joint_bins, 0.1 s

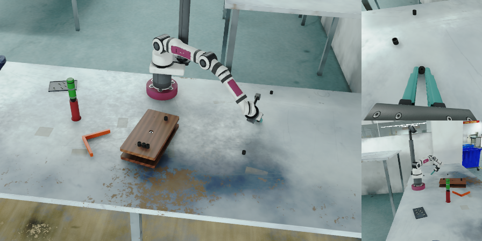R joints -52 79 45 22 87 33, 190 513 16, -62 34 -70, 47 88 0, 16. Camera 1758 244 1191, -79 -6 -62, -11 99 4

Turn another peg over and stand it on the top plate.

128 127 128 127 129 128 33
